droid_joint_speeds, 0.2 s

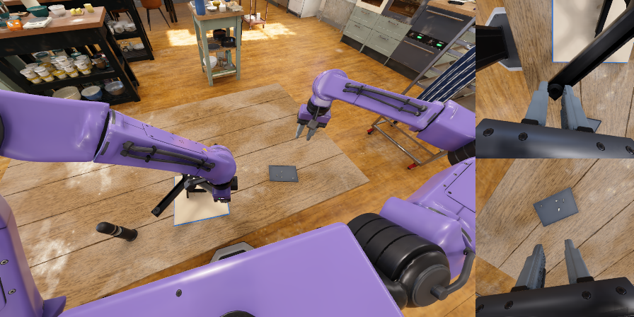R joints 137 74 43 109 -48 -102 91, 459 -381 284, 1 0 -100, 50 86 1, 31. L joints 140 -5 50 117 -32 -46 -11, 326 -29 219, 0 0 -100, 97 -23 0, 23. Torso joints 806. Base. Camera 119 -19 750, 54 -15 -83, -27 -96 0

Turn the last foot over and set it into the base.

[0.00, 0.00, 0.00, 0.00, 0.00, 0.00, 0.00, 0.67, -0.03, -0.04, -0.02, -0.01, -0.03, 0.05, 0.00, 1.00, 0.000, 0.000, 0.000, 0.00]
